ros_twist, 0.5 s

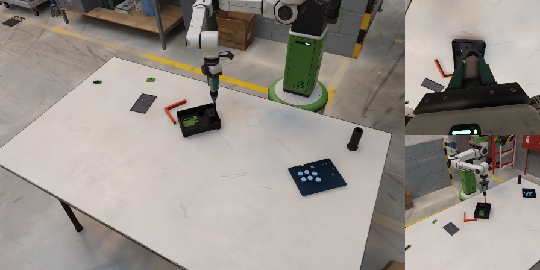R 656 -221 996, 2 -1 -100, 51 86 0, 33. Base. Camera 1645 388 1897, -56 -40 -73, -50 86 -9

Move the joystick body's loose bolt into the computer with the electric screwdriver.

twist: {linear: {x: 0.002, y: -0.001, z: 0.007}, angular: {x: 0.00, y: 0.00, z: 0.00}}
gripper: {position: 0.000}
cmd_vel: {linear: {x: 0.000, y: 0.000}, angular: {z: 0.000}}
